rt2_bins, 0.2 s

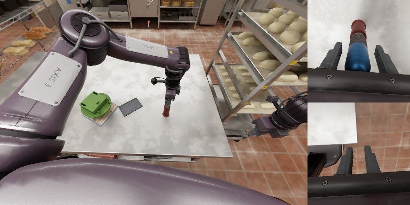R 379 -402 193, 0 0 -100, 18 -98 0, 20. L 520 -7 162, -1 1 -100, 100 1 -1, 60. Base. Head 10 55. Camera 127 10 691, 56 10 -82, 17 -98 0

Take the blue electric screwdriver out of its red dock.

0 128 128 128 128 128 128 208 127 128 119 128 128 128 117 128 128 128 128 128
